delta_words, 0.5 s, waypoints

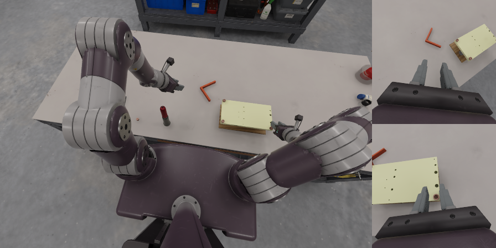R 509 789 341, 5 70 71, 100 0 -7, 28. L -39 630 488, 49 77 41, 65 -1 -76, 35. Base. Camera 942, 0 92 40, 100 0 0

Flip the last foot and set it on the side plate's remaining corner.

R tipaway 0 L left 112 down 32 near 16 tipaway 1 ccw 14 close 3
